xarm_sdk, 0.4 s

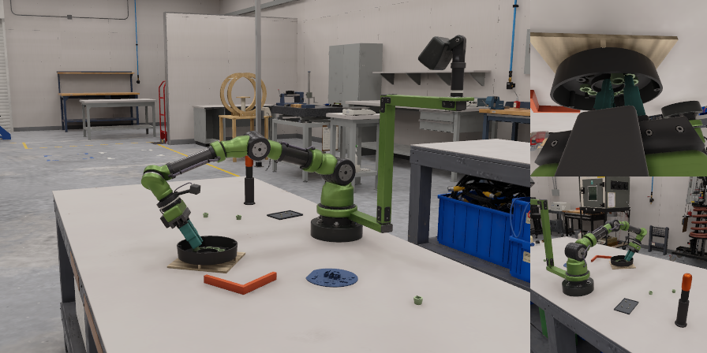R 491 47 50, -48 22 -85, -40 -92 -1, 19. Camera 932 1552 513, -39 -90 -17, -92 40 0
arm.set_servo_cartesian([490.9, 46.8, 50.2, -179.3, 31.8, -23.4])
arm.set_gripper_position(170)

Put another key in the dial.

arm.set_servo_cartesian([490.9, 46.8, 47.2, -179.3, 31.8, -23.4])
arm.set_gripper_position(98)
